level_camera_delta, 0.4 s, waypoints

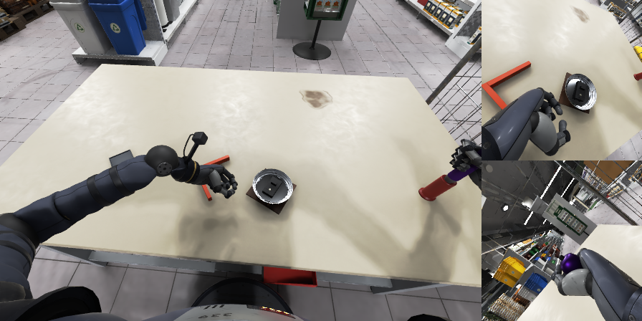R 556 403 349, -83 -8 55, 56 -7 83, 0, tips 35 60 105, 20 35 72, 5 35 71, -9 32 64, -22 31 61. L -15 519 277, 70 51 -49, -19 -53 -83, 4, tips 18 -34 106, 18 -61 107, 7 -44 74, -10 -40 66, -22 -40 60. Base. Camera 1358, 0 80 60, 100 0 0

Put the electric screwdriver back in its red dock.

R499507499500500499500t500512493i501509481m500509482r500509490l499511489 L500500500500500500499t500500500i500501500m500500500r500500499l500500500 B500500500
